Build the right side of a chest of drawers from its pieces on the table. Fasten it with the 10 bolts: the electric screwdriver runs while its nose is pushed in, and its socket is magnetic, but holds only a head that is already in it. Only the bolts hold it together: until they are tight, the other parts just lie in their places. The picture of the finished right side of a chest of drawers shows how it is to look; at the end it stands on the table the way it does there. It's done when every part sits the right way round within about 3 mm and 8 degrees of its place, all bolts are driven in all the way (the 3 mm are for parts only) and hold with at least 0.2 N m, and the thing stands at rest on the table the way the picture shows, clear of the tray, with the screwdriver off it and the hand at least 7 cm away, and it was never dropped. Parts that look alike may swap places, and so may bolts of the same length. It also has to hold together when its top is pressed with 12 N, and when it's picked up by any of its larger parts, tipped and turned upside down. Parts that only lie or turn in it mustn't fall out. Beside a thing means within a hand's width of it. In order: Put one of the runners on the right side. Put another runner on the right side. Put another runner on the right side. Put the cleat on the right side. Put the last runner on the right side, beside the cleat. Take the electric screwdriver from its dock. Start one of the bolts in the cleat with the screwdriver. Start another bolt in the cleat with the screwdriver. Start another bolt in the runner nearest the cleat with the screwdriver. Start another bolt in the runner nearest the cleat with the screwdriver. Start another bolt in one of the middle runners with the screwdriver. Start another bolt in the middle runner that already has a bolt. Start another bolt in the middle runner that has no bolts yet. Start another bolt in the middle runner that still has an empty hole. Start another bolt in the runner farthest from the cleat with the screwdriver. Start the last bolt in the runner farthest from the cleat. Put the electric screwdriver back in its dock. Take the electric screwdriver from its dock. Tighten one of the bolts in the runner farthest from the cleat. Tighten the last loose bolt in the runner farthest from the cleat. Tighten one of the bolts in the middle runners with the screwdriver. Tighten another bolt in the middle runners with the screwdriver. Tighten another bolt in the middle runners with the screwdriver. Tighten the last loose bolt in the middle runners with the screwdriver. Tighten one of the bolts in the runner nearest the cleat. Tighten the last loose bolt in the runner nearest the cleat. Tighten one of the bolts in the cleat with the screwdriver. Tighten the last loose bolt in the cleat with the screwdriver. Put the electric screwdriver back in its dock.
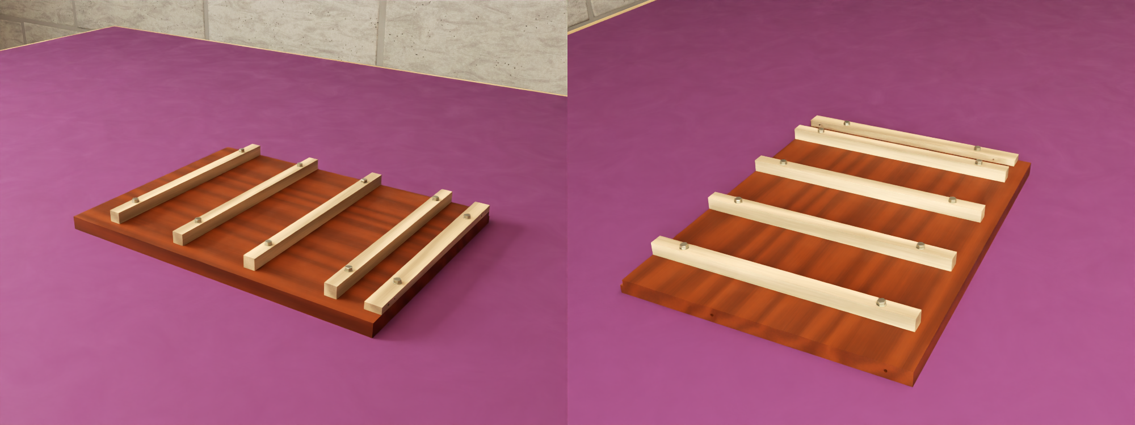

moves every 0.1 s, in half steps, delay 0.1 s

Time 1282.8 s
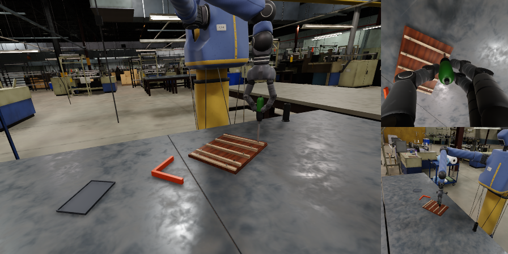C519 R573547443502600500593498464016t500480676i515521678m485516677e480405465

hold
R501504504
hold
hold
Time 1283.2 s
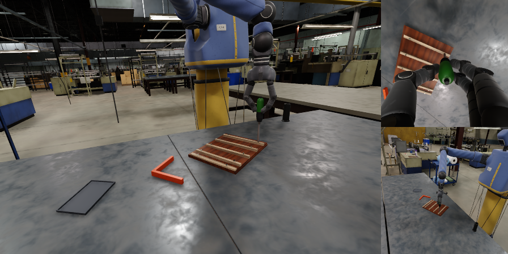C519 R573547443502600500593498464016t500480676i515521678m485516677e480405465

hold
R501504503
hold
R501504504
